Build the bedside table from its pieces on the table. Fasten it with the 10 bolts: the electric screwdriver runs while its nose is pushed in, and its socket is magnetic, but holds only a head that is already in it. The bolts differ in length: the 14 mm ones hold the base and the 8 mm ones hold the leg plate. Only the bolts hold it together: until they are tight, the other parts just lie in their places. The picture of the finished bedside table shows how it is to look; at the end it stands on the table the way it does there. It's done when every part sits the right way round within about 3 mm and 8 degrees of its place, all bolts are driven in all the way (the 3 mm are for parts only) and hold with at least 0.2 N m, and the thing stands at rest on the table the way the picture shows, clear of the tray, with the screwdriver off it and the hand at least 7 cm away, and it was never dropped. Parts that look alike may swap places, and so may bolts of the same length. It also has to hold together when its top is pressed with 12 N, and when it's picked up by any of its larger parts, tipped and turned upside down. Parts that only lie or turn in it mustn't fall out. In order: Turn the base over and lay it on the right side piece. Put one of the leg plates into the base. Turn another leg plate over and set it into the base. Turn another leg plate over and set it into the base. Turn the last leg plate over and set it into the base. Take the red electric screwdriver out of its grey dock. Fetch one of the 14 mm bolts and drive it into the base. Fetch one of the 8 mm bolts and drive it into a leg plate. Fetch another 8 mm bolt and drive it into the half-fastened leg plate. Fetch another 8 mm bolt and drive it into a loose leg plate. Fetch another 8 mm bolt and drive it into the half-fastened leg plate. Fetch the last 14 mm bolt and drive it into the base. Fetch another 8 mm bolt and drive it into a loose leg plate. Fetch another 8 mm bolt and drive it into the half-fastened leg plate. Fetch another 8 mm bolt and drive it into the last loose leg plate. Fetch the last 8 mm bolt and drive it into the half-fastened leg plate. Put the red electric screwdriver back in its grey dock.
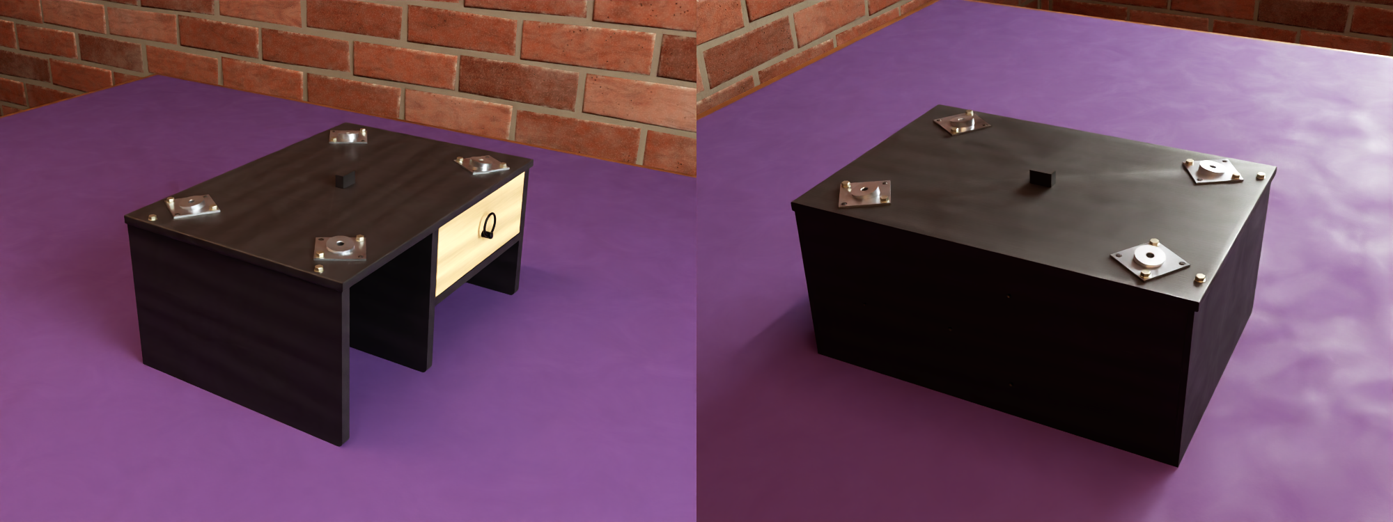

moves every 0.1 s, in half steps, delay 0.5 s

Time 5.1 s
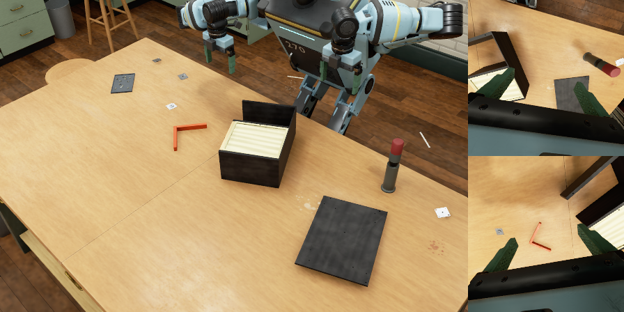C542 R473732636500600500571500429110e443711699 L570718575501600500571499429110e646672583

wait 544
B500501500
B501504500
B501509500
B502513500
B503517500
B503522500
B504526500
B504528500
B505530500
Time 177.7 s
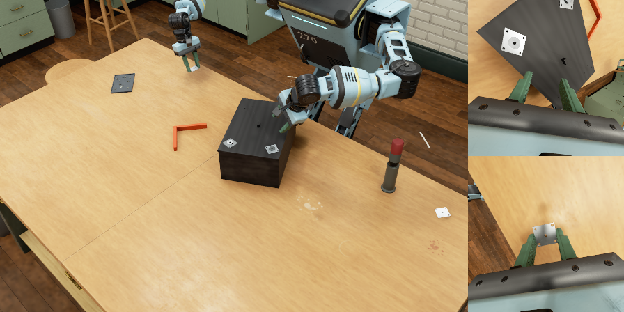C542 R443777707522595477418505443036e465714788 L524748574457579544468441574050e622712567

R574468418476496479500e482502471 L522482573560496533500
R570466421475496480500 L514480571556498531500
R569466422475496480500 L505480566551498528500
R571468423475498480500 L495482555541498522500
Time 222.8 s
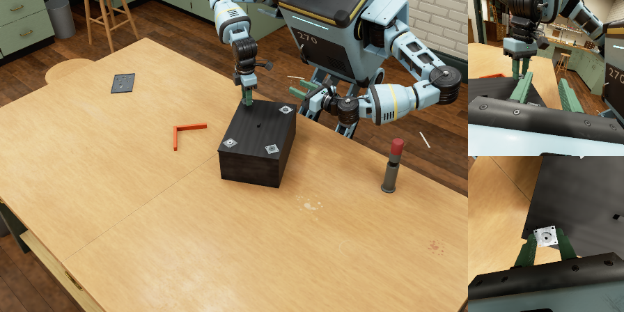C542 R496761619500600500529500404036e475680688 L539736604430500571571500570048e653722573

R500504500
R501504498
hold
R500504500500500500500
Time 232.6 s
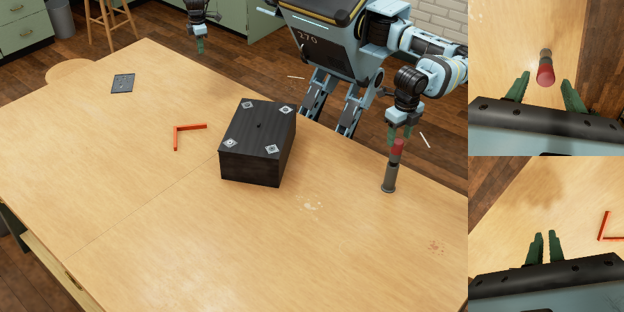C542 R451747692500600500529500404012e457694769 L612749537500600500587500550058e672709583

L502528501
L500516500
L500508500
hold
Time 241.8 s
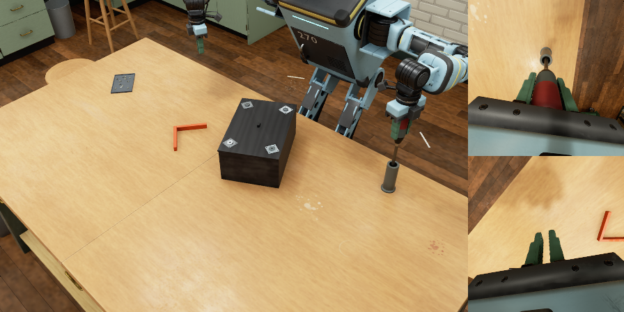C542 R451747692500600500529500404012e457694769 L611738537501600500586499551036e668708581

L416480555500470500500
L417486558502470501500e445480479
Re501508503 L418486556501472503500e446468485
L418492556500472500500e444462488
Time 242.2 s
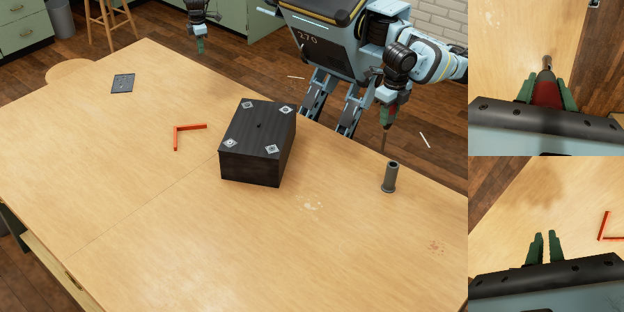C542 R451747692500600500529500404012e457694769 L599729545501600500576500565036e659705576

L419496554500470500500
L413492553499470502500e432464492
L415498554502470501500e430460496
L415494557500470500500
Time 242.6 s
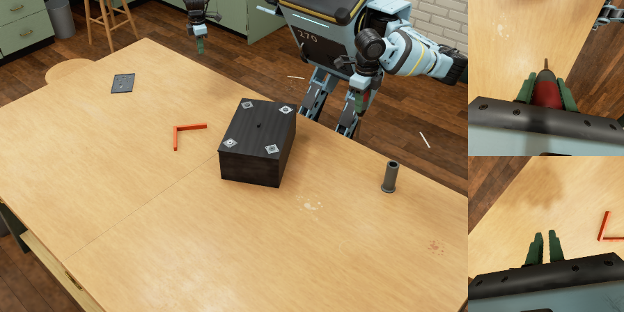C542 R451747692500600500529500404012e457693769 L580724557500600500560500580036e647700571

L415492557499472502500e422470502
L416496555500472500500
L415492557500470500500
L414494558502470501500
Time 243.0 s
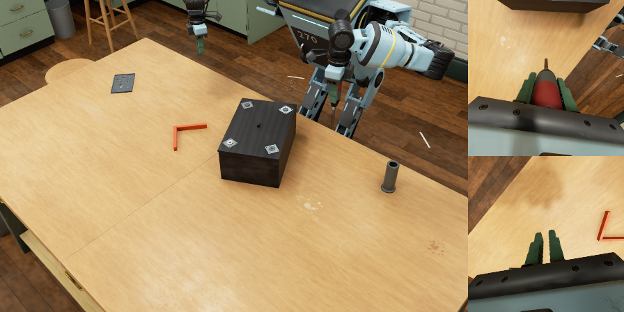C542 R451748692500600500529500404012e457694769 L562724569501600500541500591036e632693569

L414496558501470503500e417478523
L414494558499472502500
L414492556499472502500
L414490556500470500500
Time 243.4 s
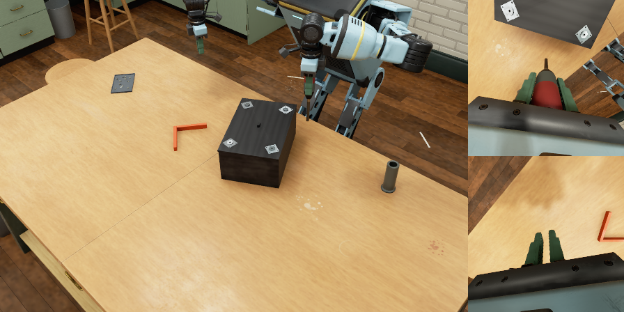C542 R451747692500600500529500404012e457694769 L543723582501600500520500598036e613687571

L421492551500472500500
L431494545499476502500
L450496533499482502500
L467496520500490500500
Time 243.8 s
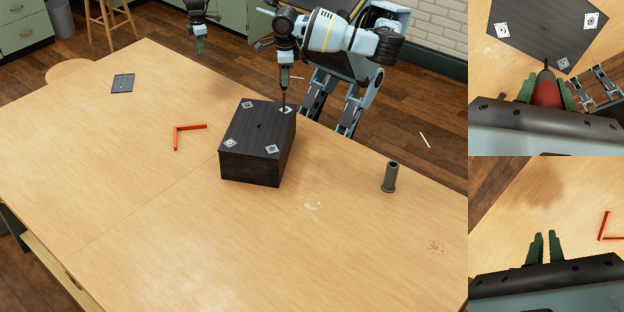C542 R451747692500600500529500404012e457695769 L524722595500600500497500600036e594683577

L486496508500496500500
hold
hold
hold
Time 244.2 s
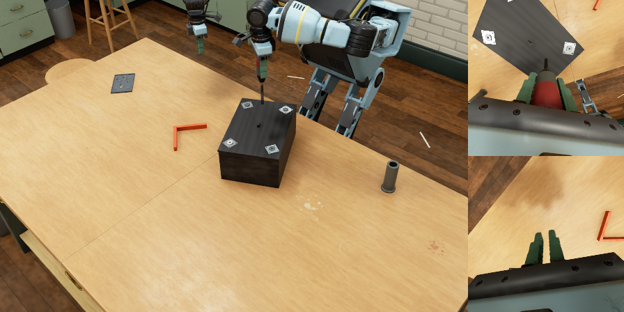C542 R451747692500600500529500404012e457695769 L507721605500600500477500597036e578681586

L500498500
hold
B502497500
B506491500
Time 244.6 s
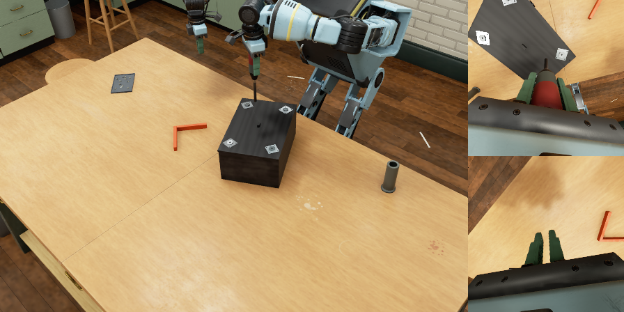C542 R451747692500600500529500404012e457695769 L504721607500600500474500597036e577681587

B511485500
B515479500
B518473500
B521469500
B523468500
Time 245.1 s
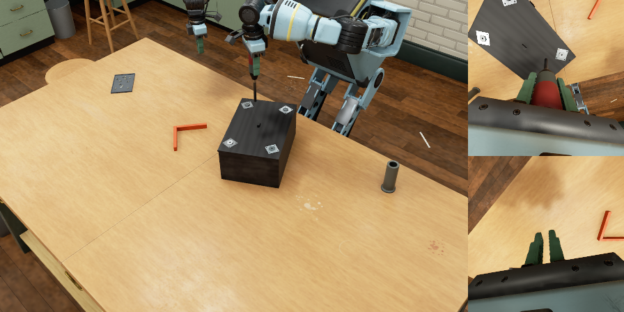C542 R450747693500600500529500404012e455695770 L503720607500600500474500597036e575681587

B523467500
B523467500
B522468499
B519471499
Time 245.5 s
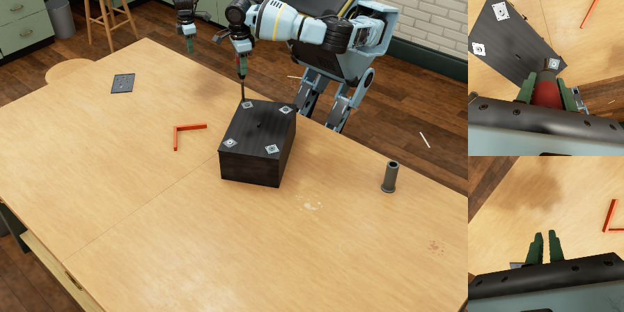C542 R436747695500600500529500404012e441695772 L489720610500600500474500597036e561681590

B516476500
B513481500
B509487500
B505494500
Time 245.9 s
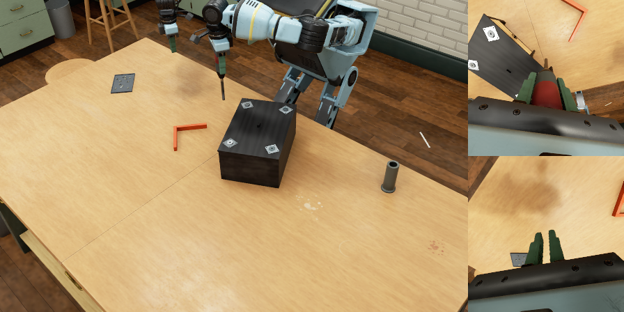C542 R418747699500600500529500404012e424695775 L471721613500600500475500597036e544681593

hold
hold
hold
hold
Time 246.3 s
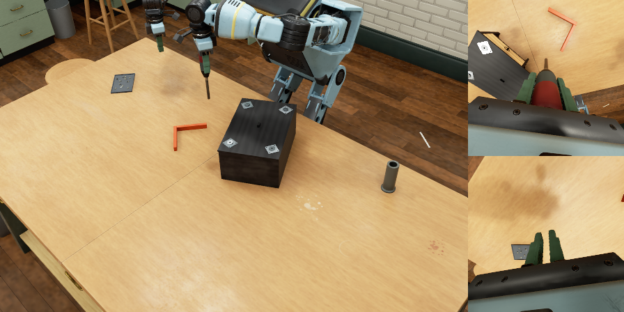C542 R408747701500600500529500404012e414695778 L460721615500600500475501597036e533681595

hold
hold
hold
hold
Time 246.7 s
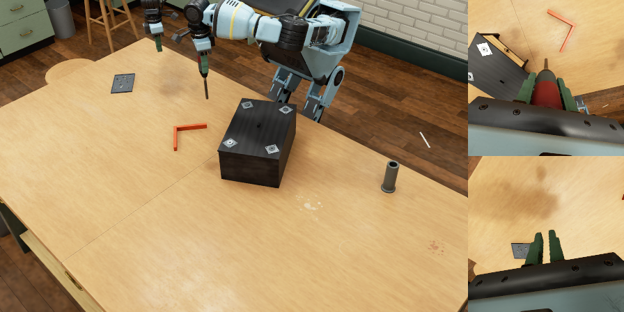C542 R408747700500600500529500404012e413695777 L461720615500600500475500597036e533681595

hold
hold
hold
hold
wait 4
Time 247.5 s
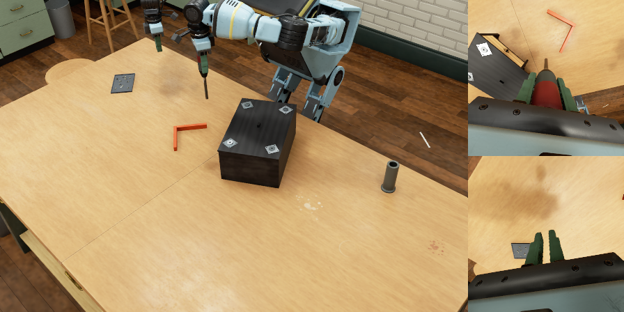C542 R408747701500600500529500404012e413695777 L460721615500600500475500597036e533681595

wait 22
R500500500500500500503
R492506505500502500500 L500498500500508500500
R479514511500504500497 L500498500500518500500
R461524523500506500500 L501498503500532500500
R440536534500510500500 L500498504500548500500
R428542543500512500500 L500500504500556500500
R422546549500514500500 L499504502500556500500
R420544548499514502500 L500512500500544500500
R420540545499514502500e505510512 L500520500500530500500
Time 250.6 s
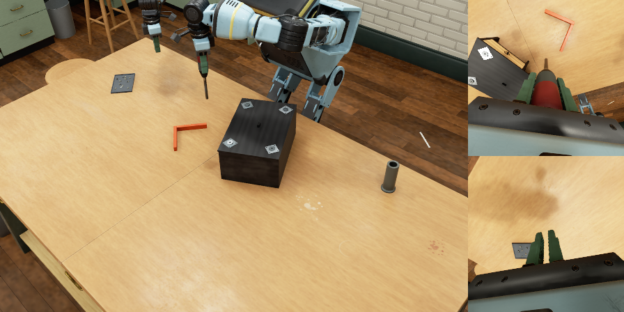C542 R403750703500600500526500404010e413697779 L460721615500600500488500599036e532681595

R419540547500514500500 L500518500500516500500
R421544546500512500500 L500514500
R424552546501512503500 L499510502
R426556542501514503500 L499500502
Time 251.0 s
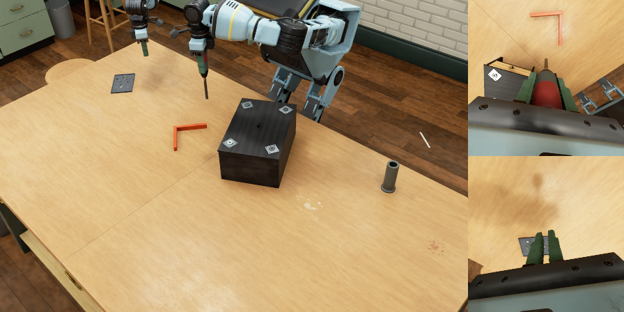C542 R386760713500600500516500401010e415702785 L460722616500600500527500596036e532684594

R432562536500514500500
R438568533500512500500
R451566524499510502500e487512471
R467560513499508502500
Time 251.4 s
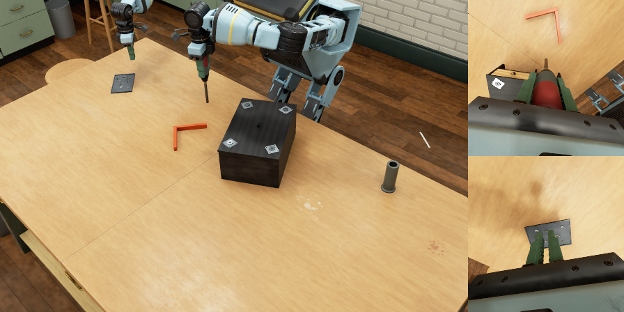C542 R369770723500600500506500400010e415705784 L460726616500600500534500594036e532686593

R483542506
R495524501
R500510500
hold
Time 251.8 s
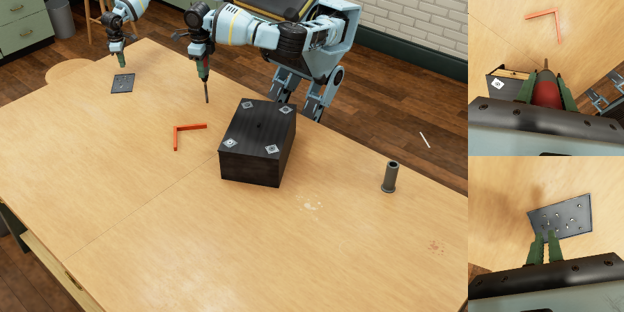C542 R355785731501600500497500400010e412708778 L460726616500600500534500594036e532686593

R500500500
R500500500500502500500
hold
hold
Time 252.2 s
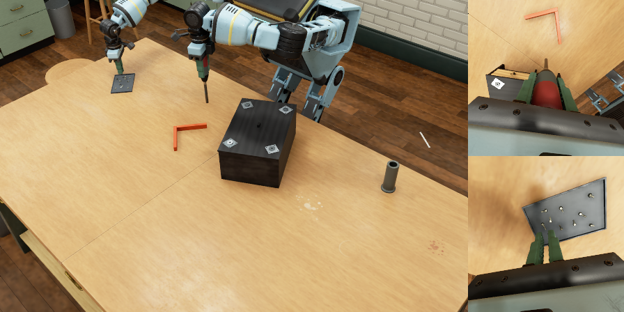C542 R353791732500600500495500400010e411710776 L460726616500600500534500594036e532686593

hold
hold
hold
hold
hold
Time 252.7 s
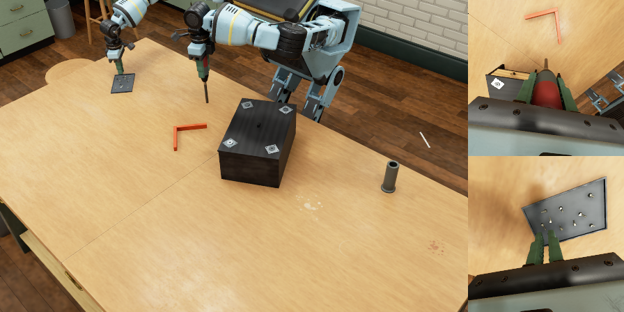C542 R353791732500600500494500400010e411710776 L460726616500600500534500594036e532686593

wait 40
R499504502
R499508502
R499516502500502500500
R499522502500504500500
R499522502500504500500
R499520502500504500500
R499516502
R499512502
R500508500
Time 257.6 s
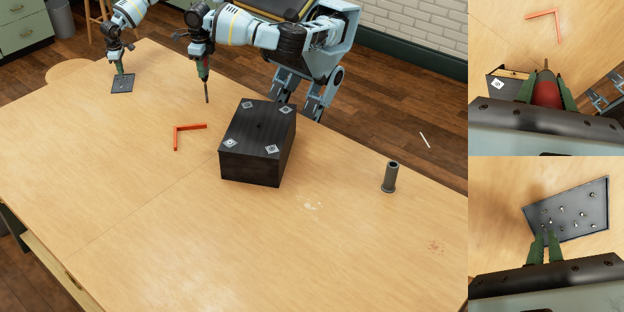C542 R353794732500600500493500400010e410711775 L460726616500600500534500594036e532686593

R502504501
hold
R502504501
R500504500500500500490
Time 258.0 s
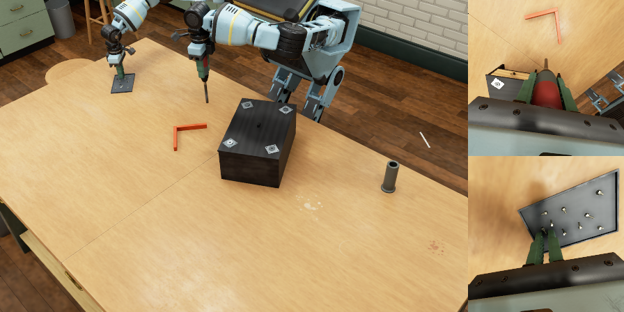C542 R352798732500600500491500400010e410712774 L460726616500600500534500594036e532686593

hold
hold
hold
hold
hold
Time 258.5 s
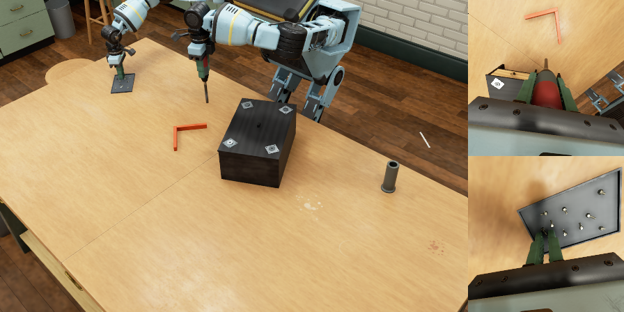C542 R352798732500600500491500400010e410713774 L460726616500600500534500594036e532686593

hold
hold
hold
hold
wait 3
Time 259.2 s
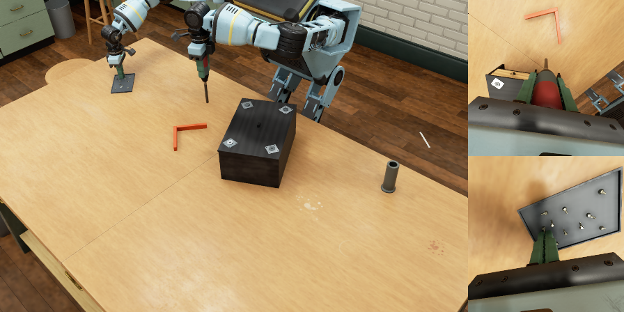C542 R352798733500600500491500400002e410713774 L460726616500600500534500594036e532686593

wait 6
R501502498
R501496498
R505486496
R512472488497502498500
R523464477492504493500
R541464455489508487500
R557468439485510482500e502486504
R566474428483512481500
R573480424483514478500
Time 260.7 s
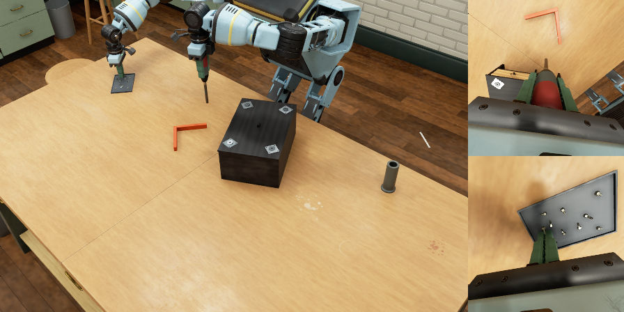C542 R353795731501600499490499400002e410711775 L460726616500600500534500594036e532686593

R576488422483512478500
R575490421481512477500
R574494423482512475500e495500488
R572496422484514476500
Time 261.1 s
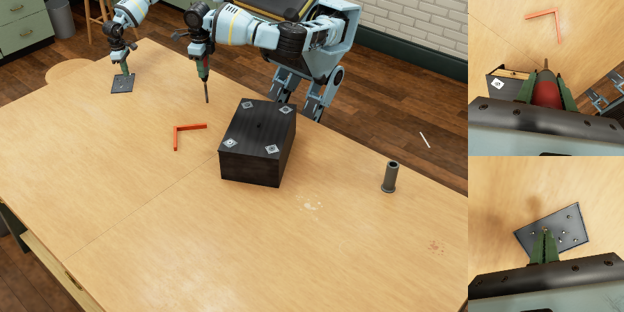C542 R365788719511599488482490402002e411709776 L460725616500600500534500594036e532685594

R573496420484512476500
R573496420484512476500
R573498420485512475500
R573498420485510475500e492510470
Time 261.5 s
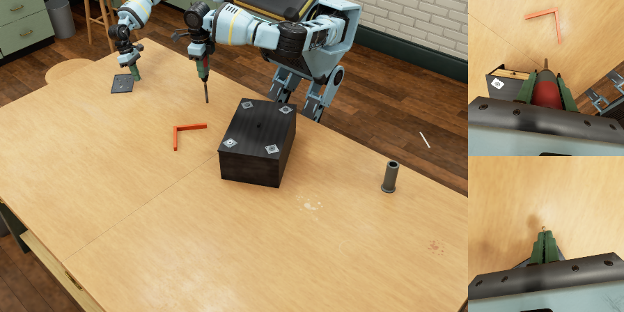C542 R382786701526593474471482406002e410710775 L460726616500600500534500594036e532686593

R572498422485510475500
R572498422485510475500
R575498424486510473500
R575496424488510474500e495522462
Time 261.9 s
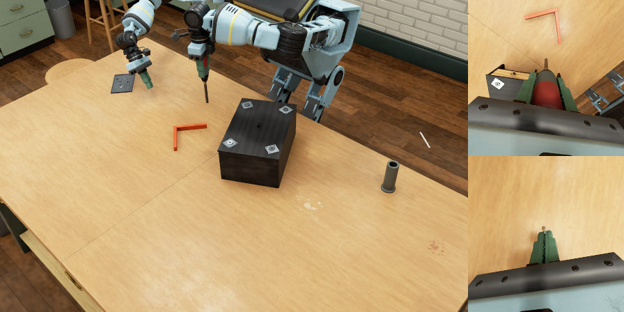C542 R398785684540583461458478412002e409712770 L460726616500600500534500594036e532686594

R572494422488510474500
R567492421488508474500
R569494422488508474500
R571492423487508471500e504538451
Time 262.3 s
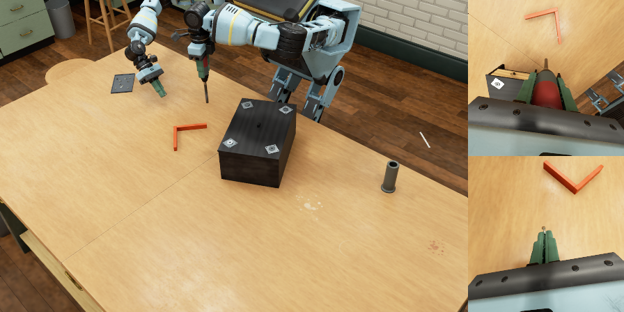C542 R414784666551569449447478418002e407717762 L460726616500600500534500594036e532686594

R571490423487506471500
R569486422489506472500
R570484425489506472500
R569478427489506472500
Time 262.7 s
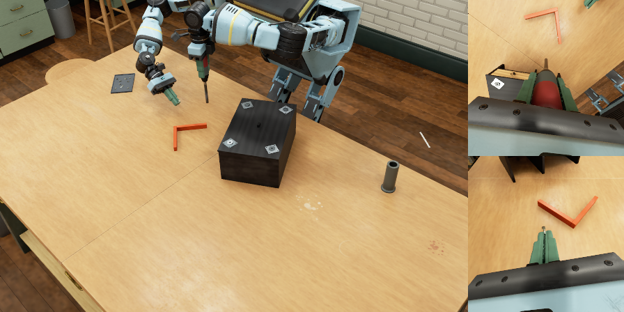C542 R430783649560553440438483423002e407723752 L460726616500600500534500594036e532686594

R568470429489504472500
R559464435489504475500e520534451
R545464452492502482500
R527468470495502488500
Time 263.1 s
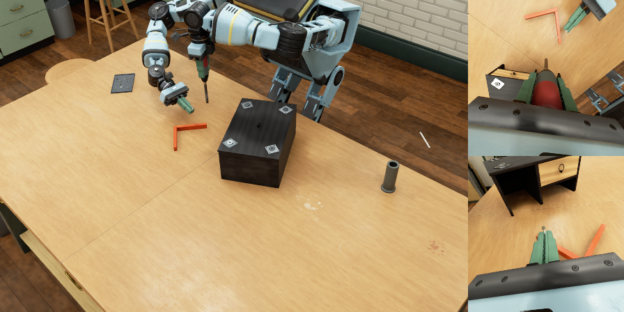C542 R446780632567533433432491427002e409733740 L460726616500600500534500594036e532686593

R514476485498502492500
R505484496
hold
hold
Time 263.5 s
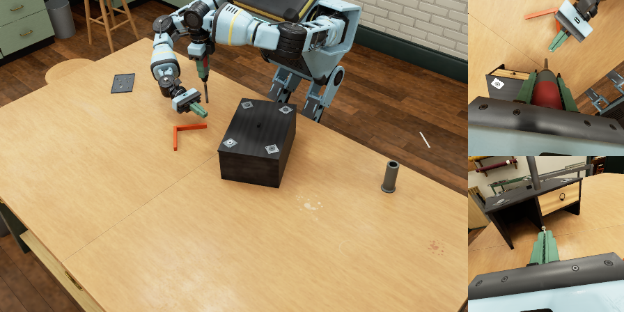C542 R458773618570516430429498429002e413741730 L460726616500600500534500594036e532686593

hold
hold
hold
hold
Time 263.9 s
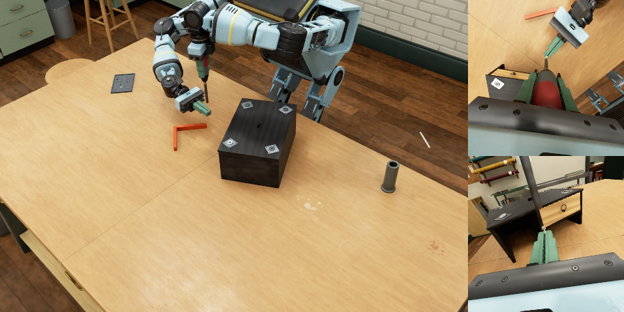C542 R460769616570513429429500430002e414741729 L460726616500600500534500594036e532686594

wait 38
L500502500
L502508501
L502518501
L500526500
L500528500
L502522501
L502514501
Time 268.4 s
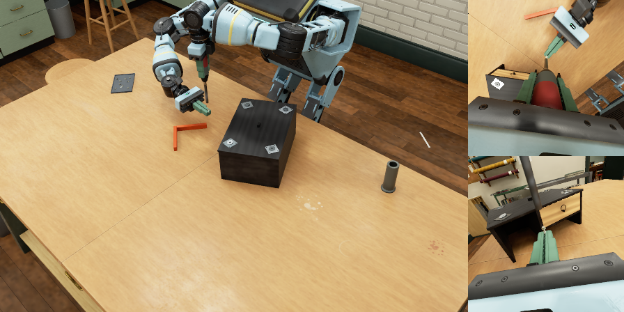C542 R460769616570513429429500430002e414741729 L460726616500600500534500594036e532686593

L502506501
L500502500500492500500
L499502502500474500500
L499500502500456500500
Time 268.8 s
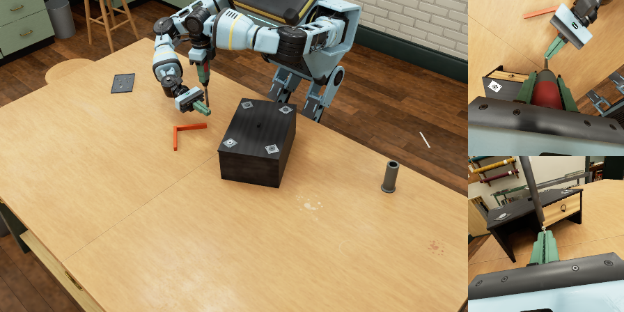C542 R460769616570513429429500430002e414741729 L460732616500600500534500594036e532689592

L501500503500442500500
L502500501500434500500e503486502
R500498500 L502498501500432500500
L501498503500430500500
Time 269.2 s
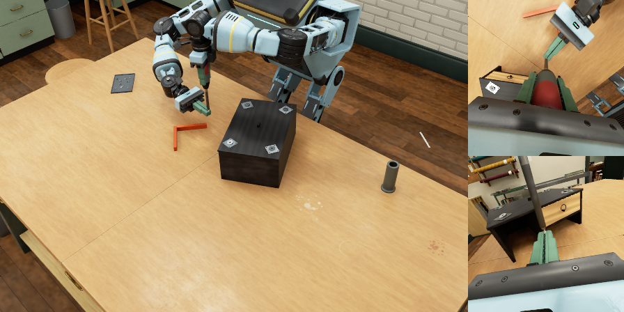C542 R460769616570513429429500430002e414741729 L460734616500600500529500596036e532690592

L499498502500430500500
L499498502500430500500
L499498502500430500500
L499500502500430500500
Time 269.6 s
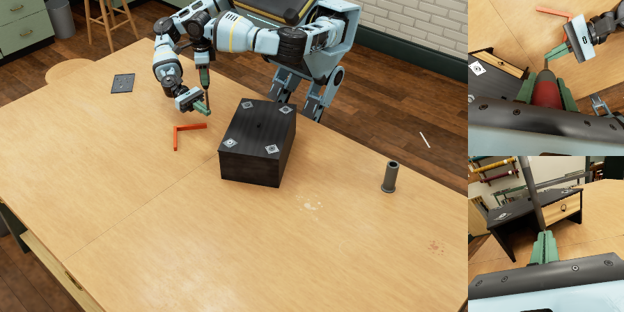C542 R460769616570513429429500430001e414741729 L460734616500600500484500599036e533687592

L499500502500430500500
L500500500500432500500
L500500500500432500500e501484505
L500500500500432500500
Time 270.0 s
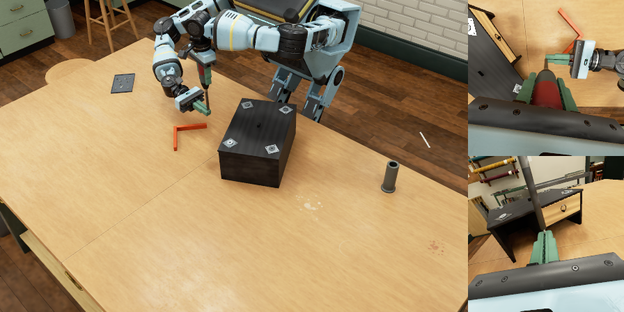C542 R460769616570513429429500430002e414741729 L460734617500600499436500577036e533686593

L499500502500436500500
L499500502500446500500
L499500502500460500500
L500500500500476500500
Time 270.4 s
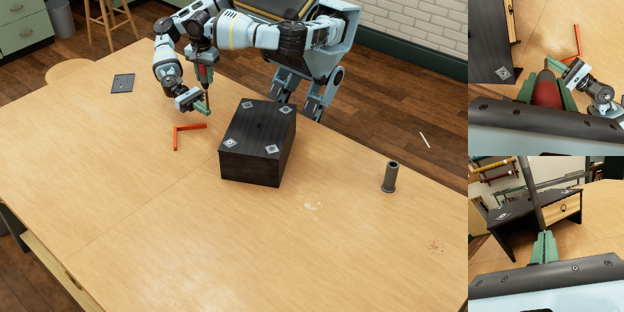C542 R460769616570513429429500430001e414741729 L460734617500600499406500534036e533683594

hold
hold
hold
hold
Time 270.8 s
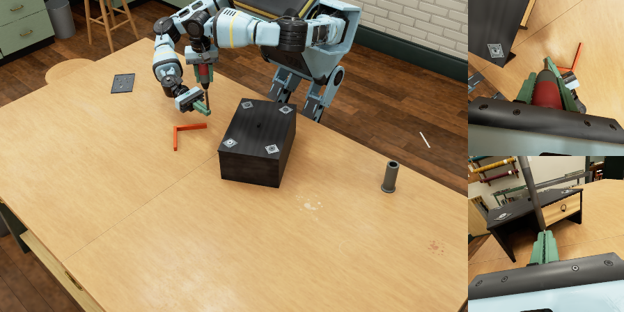C542 R460769616570513429429500430002e414741729 L460734617500600499401500490036e533681594

hold
hold
hold
hold
hold
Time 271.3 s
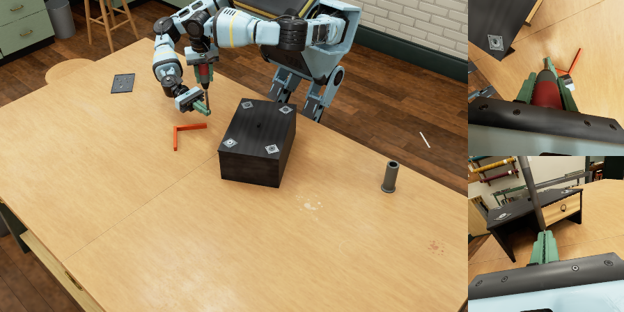C542 R460769616570513429429500430002e414741729 L460734617500600499401500483036e533681594

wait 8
R500498500498500499514
R500500500
R500500500500500500500
hold
hold
R498502503 L500494500
R493500508500500500493 L500488500
R484498519501498503500 L499476502
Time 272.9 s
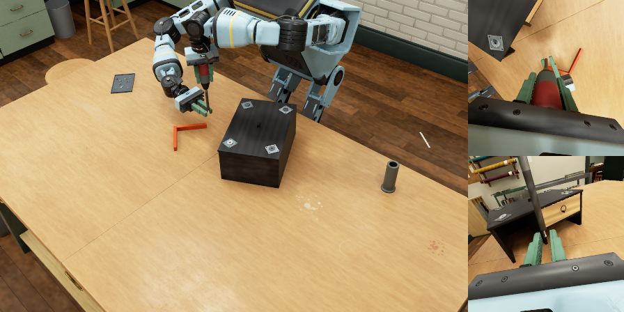C542 R460769616570512429429500430016e414741729 L460734617500600499401500483036e533682594

R472498532500498507500 L499464502
R456498546502498515500 L505458503500504500500
R445500558505498524500 L512458503500512500500
R435500566505496531500e476440553 L526468506500528500500
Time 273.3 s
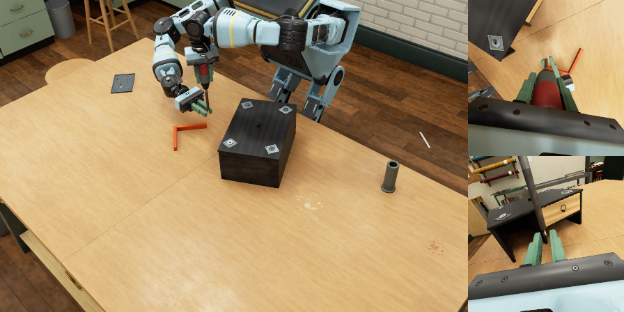C542 R459769617570513429429500430008e414741729 L460733617500600499401500483036e533681594

R432504571506492534500 L542482511500546500500
R430504570506490536500 L555492514500558500500
R430504570508490537500 L557496518500564500500e540500475
R430504570508490537500 L560500517501568498500
